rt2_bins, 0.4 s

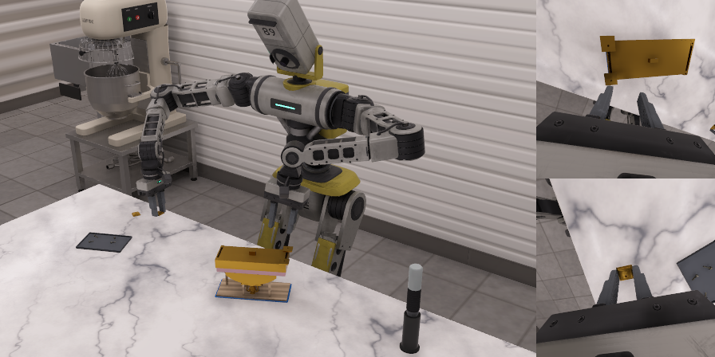R 381 -320 59, 0 8 -100, 100 7 0, 25. L 402 206 183, 14 -11 -98, 25 -96 14, 44. Base. Camera 1642 1181 1031, -71 -58 -41, -63 78 -2

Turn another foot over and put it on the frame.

0 132 176 159 186 157 64 220 129 103 137 81 97 53 154 128 128 128
